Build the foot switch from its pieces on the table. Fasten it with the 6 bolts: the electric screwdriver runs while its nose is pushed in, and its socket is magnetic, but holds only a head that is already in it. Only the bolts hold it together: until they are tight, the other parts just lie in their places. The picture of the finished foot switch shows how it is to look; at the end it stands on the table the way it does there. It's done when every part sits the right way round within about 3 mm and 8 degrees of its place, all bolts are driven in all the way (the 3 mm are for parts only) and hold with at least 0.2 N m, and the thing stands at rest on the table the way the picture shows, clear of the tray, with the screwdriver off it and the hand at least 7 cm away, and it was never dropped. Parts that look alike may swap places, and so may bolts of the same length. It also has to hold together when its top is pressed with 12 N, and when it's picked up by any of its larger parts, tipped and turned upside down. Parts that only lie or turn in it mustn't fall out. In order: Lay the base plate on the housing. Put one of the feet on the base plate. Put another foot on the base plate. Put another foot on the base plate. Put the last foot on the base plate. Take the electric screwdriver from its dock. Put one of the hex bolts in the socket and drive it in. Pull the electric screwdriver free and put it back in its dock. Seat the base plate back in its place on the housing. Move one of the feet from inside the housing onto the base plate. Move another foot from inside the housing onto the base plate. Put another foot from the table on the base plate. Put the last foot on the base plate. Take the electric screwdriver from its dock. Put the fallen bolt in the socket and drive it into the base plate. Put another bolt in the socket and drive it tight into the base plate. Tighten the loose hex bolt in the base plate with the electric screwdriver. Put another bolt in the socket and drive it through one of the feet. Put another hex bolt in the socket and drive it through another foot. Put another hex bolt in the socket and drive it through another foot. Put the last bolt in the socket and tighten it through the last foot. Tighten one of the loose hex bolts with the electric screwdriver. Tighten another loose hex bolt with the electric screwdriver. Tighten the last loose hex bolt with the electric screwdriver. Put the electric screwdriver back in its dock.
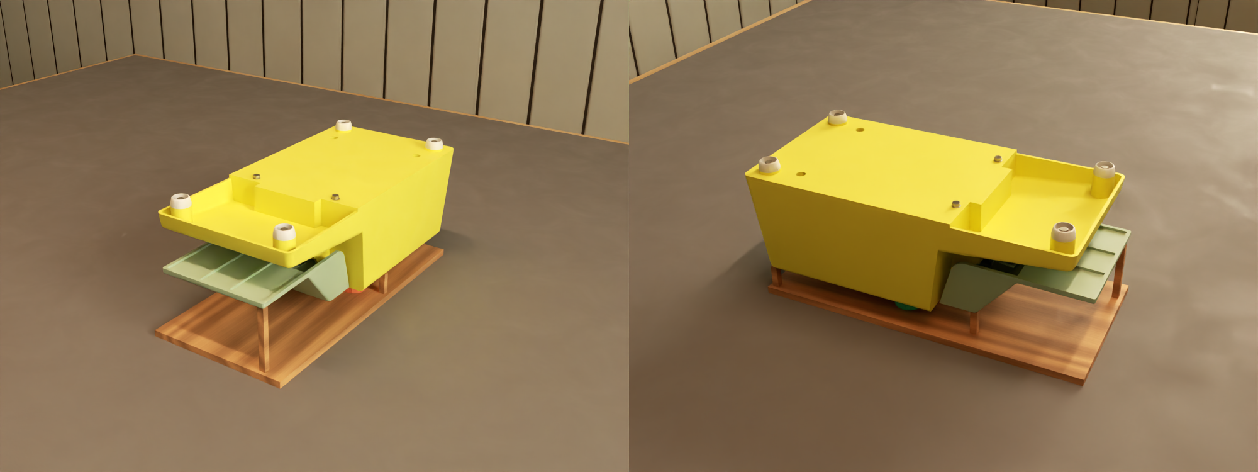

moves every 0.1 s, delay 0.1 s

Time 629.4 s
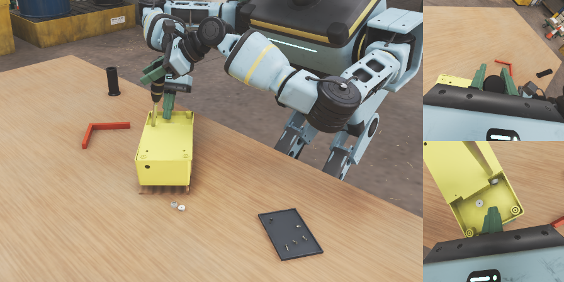C530 R469639519486588454404499528000e450586617 L459598496416554512503483598032e566596452

hold
hold
hold
hold
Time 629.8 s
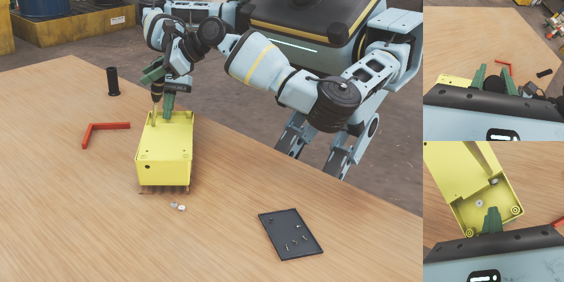C530 R469639519486588454404499528000e450586617 L459598496417554512503483598032e566596452

hold
hold
hold
hold
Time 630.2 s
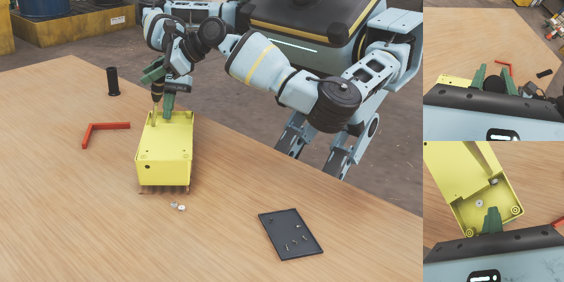C530 R469639519486588454404499528000e450586617 L459598496416553512502483598032e567596452

hold
hold
L499505498501500497516
L500504498501500499500
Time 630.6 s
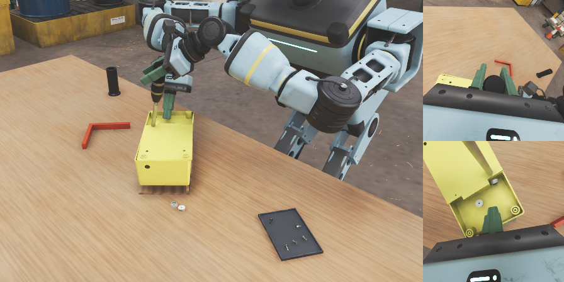C530 R469639519486588454404499528000e450586617 L459598496417554512503483598032e567596452

hold
hold
L499501500500500501500
L501502500500500503500
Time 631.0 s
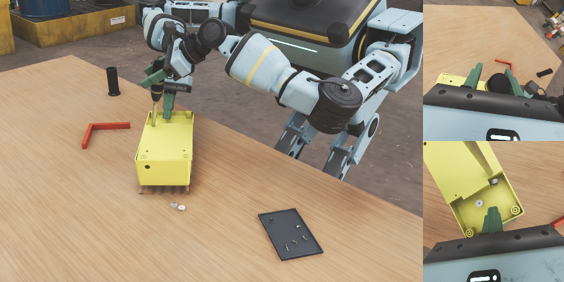C530 R469639519486588454404499528000e450586617 L460598495417554512502482598048e567597452

L504502500500500505500
L507502501500499507500
L507502501500499508500
L505503501501500507500
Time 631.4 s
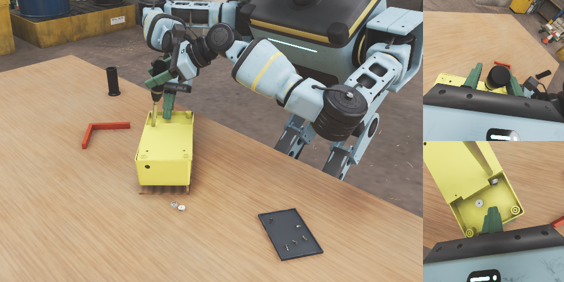C530 R469639519486588454404499528000e450586617 L462599496412547511503482598048e570600450

L502502500501500504500
hold
hold
L499501499500500500460
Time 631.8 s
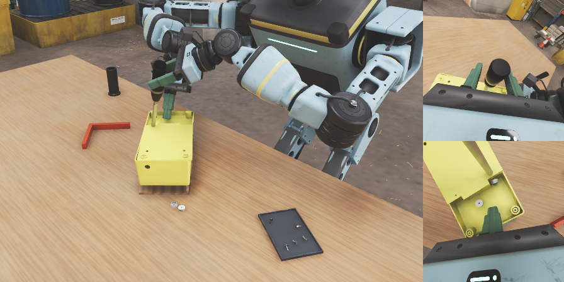C530 R469639519486588454404499528000e450586617 L464599496410542511504482598048e572604449

L499501499500500500460
L498501499500500500460
L498502498500500500490
L498502498500500499490
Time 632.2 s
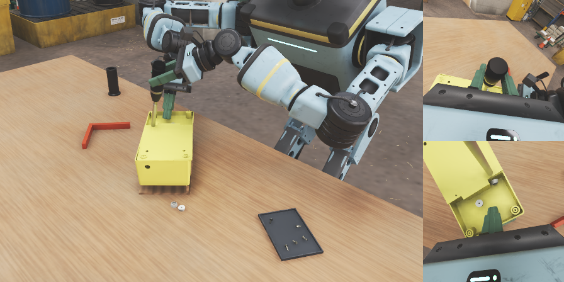C530 R469639519486588454404499528000e450586617 L464599497410541511504482598033e572604449

L499502499501500499490
hold
hold
hold
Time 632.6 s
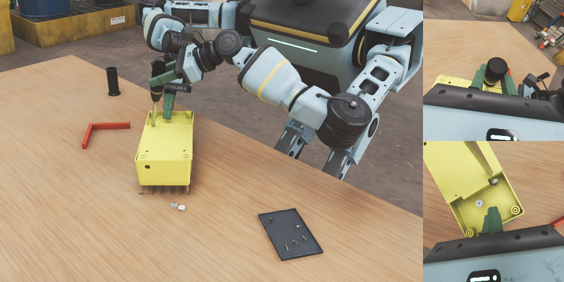C530 R469639519486588454404499528000e450586617 L464599496409540510504483599032e573605449

hold
hold
hold
hold
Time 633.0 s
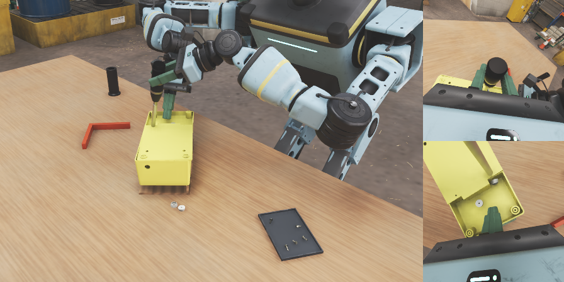C530 R469639519486588454404499528000e450586617 L464599496409540510504483599032e573605449

hold
hold
hold
hold
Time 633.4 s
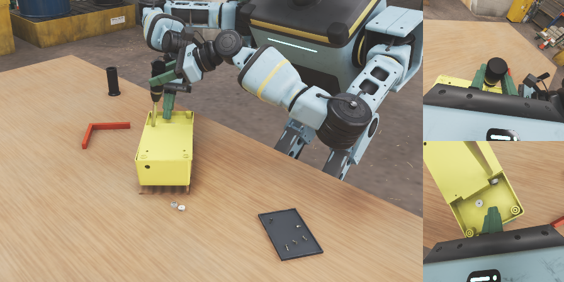C530 R469639519486588454404499528000e450586617 L464599496409540510504483599032e573605449

hold
hold
hold
hold
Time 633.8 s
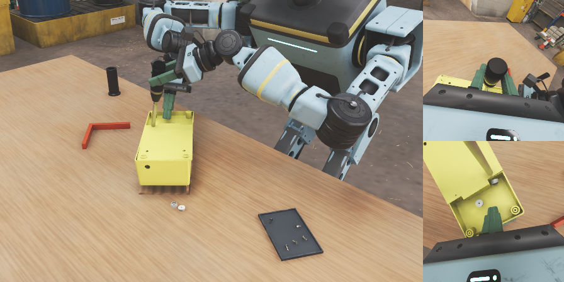C530 R469639519486588454404499528000e450586617 L464599496409540510504483599032e573605449

hold
hold
hold
hold
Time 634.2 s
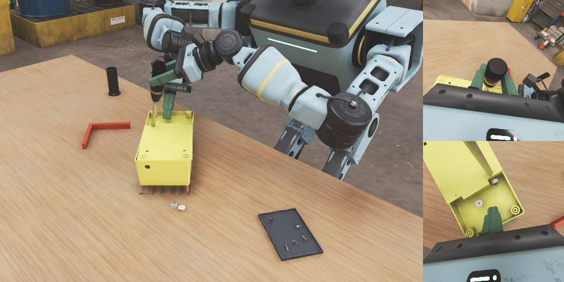C530 R469639519486588454404499528000e450586617 L464599496409540510504483599032e573605449

hold
hold
hold
hold
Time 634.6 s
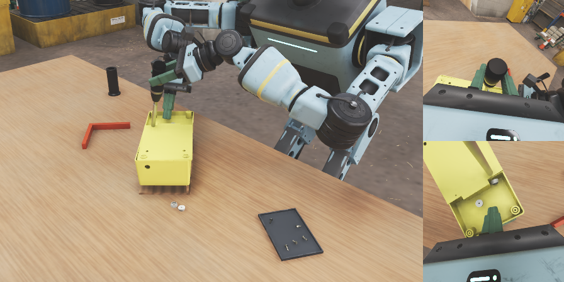C530 R469639519486588454404499528000e450586617 L464598496409540510504484599032e573605449

hold
hold
hold
hold
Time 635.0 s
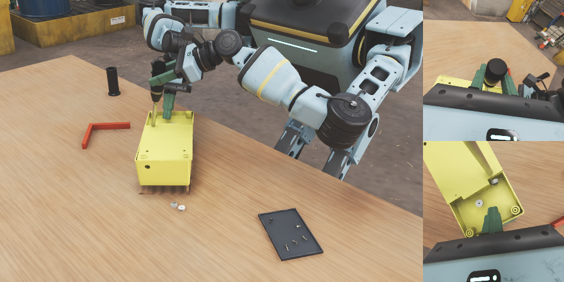C530 R469639519486588454404499528000e450586617 L464598496409540510504484599032e573605449

hold
hold
hold
hold
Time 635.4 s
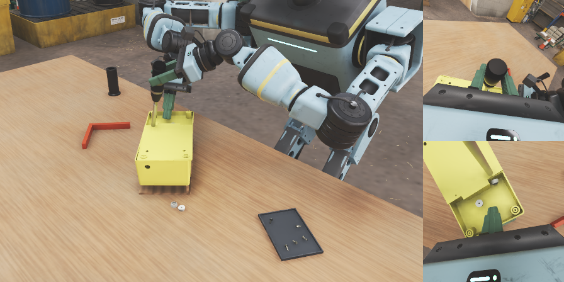C530 R469639519486588454404499528000e450586617 L464598496409540510504484599032e573605449

hold
hold
hold
hold
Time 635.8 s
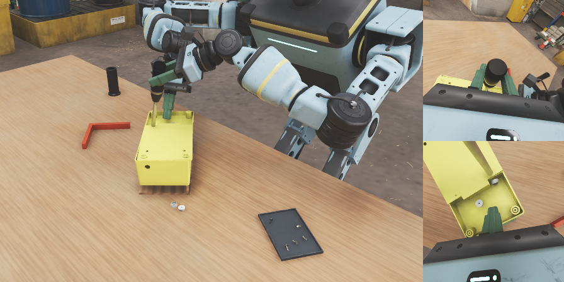C530 R469639519486588454404499528000e450586617 L464598496409540510504484599032e573605449

hold
hold
L499504499
L499504498
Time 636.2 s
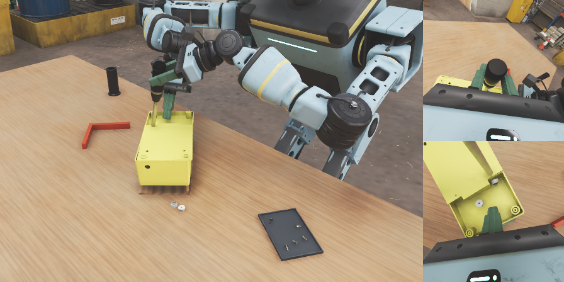C530 R469639519486588454404499528000e450586617 L464598496409539510504484599032e573605449

R498516503 L499504497503500497500
L499504497503500497500
L499504497
L499504496503501498500e503498497
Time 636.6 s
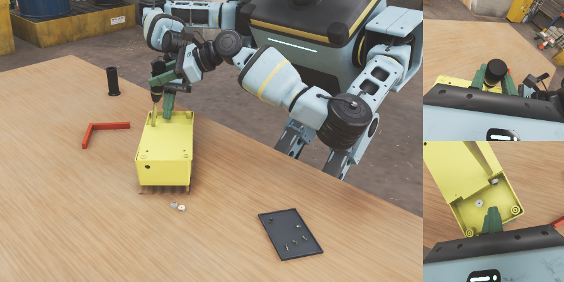C530 R469639519486588454404499528000e450586617 L464598496409540511504483598032e573605449

L499505496
L500504496503500498500
hold
hold
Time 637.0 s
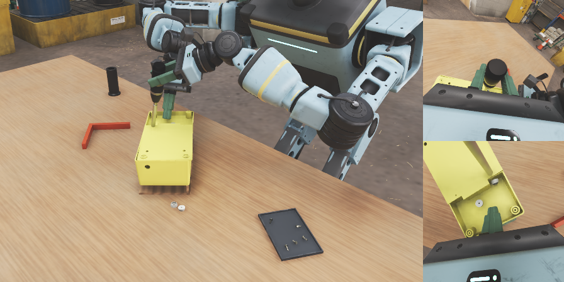C530 R469639519486588454404500528000e450587617 L464598495409540511504481598032e573604448

hold
hold
hold
R498516502 L500505497
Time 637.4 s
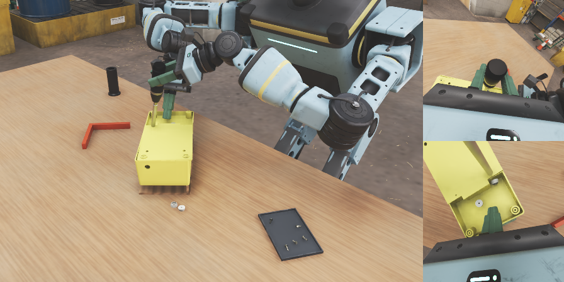C530 R469639519486588454404500528000e450587617 L464598495409539511504481598032e573605448

L500505496503501497500
L500505495
L500505495504500497500
L500505494
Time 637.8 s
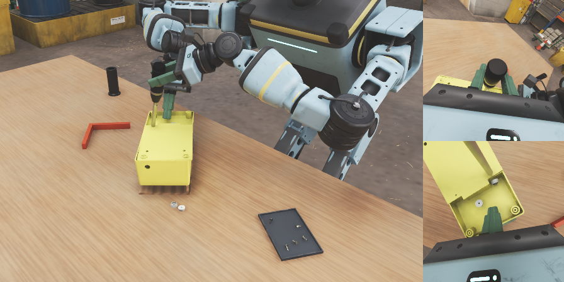C530 R469639519486588454404500528000e450587617 L464598495409538513505480598033e574605448

L500504494503500497500
L500505494503500497500
L500505494
hold
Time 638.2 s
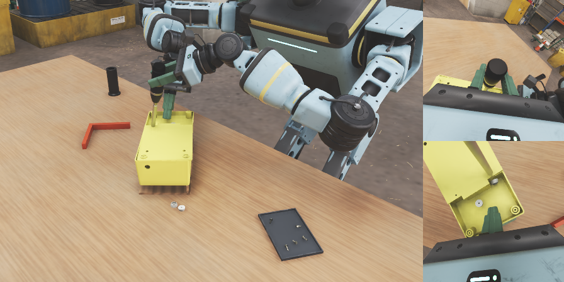C530 R469639519486588454404499528000e450587617 L464598495409538513505479598033e574606448

hold
hold
hold
L500505494503500497500
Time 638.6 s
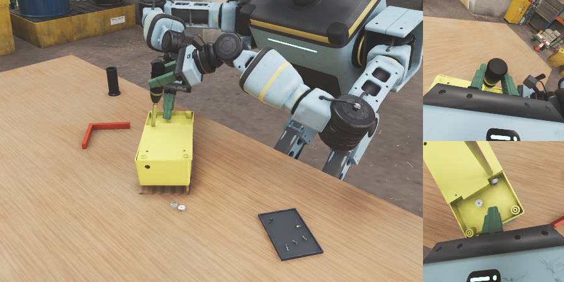C530 R469639519486588454404499528000e450587617 L464598495409538513505478597033e574605448

L500506493503500497500
R498517502 L500506492
L500506492504500497500
L501505491
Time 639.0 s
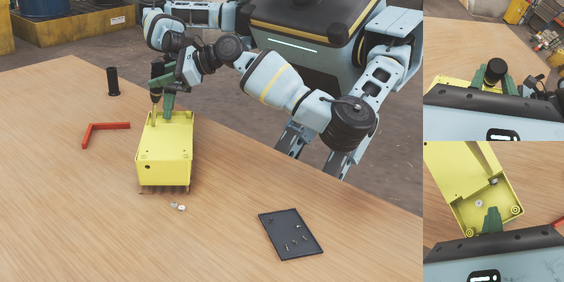C530 R469639519486588454404499528000e450587617 L464599495409538514506477597033e575606448

L501506491504499497500
hold
hold
hold
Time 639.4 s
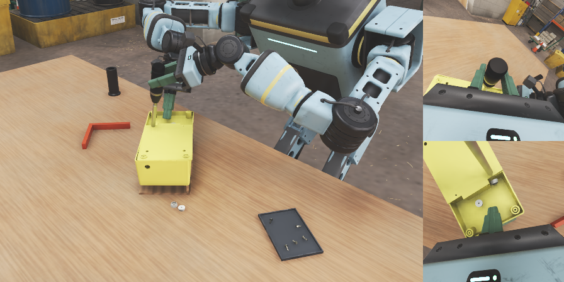C530 R469639519486587454404499528000e450587617 L464598494408537515506476597033e575607448

hold
hold
L501506491
R498518502 L501506490
